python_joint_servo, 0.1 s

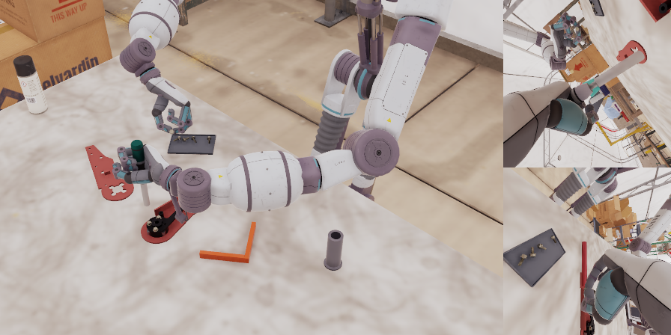R joints 34 64 -42 107 -74 60 53, 542 -271 882, 51 34 -79, -65 75 -9, 0, tips 25 50 132, 28 68 135, 9 55 79. L joints 54 15 -46 68 -48 46 -1, 824 -154 1011, 73 -68 5, 68 73 -4, 0, tips 47 -77 128, 30 -52 80, 7 -50 80. Torso joints 547. Base. Camera 1337 900 1970, -52 -54 -66, -70 71 -3
right.servo_j([0.600, 1.124, -0.726, 1.872, -1.287, 1.046, 0.917])
right.gripper.move(0.000)
right.move_thumb(0.025, 0.050, 0.132)
right.move_index(0.028, 0.068, 0.135)
right.move_middle(0.009, 0.055, 0.079)
left.servo_j([0.951, 0.257, -0.810, 1.181, -0.845, 0.804, -0.012])
left.gripper.move(0.000)
left.move_thumb(0.047, -0.077, 0.128)
left.move_index(0.030, -0.052, 0.080)
left.move_middle(0.007, -0.050, 0.080)
torso.move(0.547)
base.move(0.000, 0.000, 0.000)

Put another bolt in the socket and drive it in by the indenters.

right.servo_j([0.507, 1.138, -0.658, 1.907, -1.215, 0.886, 0.812])
right.move_thumb(0.028, 0.067, 0.122)
right.move_index(0.031, 0.052, 0.125)
left.servo_j([0.934, 0.320, -0.866, 1.387, -0.901, 0.621, 0.127])
left.move_thumb(0.046, -0.080, 0.126)
left.move_index(0.031, -0.059, 0.074)
left.move_middle(0.008, -0.051, 0.079)
